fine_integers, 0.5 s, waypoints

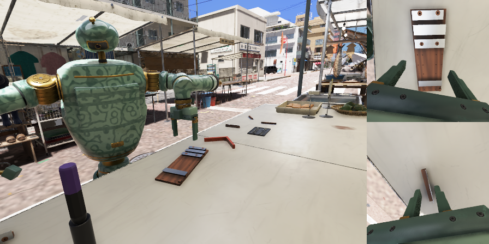R 498 -402 43, 0 0 -100, 100 1 0, 30. L 442 210 122, 1 -1 -100, 96 27 1, 95. Base. Camera 1066 -204 374, -81 53 -25, 56 83 -5
49815,-40227,4315,22101,22306,-36,3018,44184,20986,12181,18869,24923,60,9536,0,0,0

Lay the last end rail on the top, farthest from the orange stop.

49901,-40120,1716,22105,22306,-26,3017,44173,20970,12154,18871,24917,50,9536,-4,-5,-3
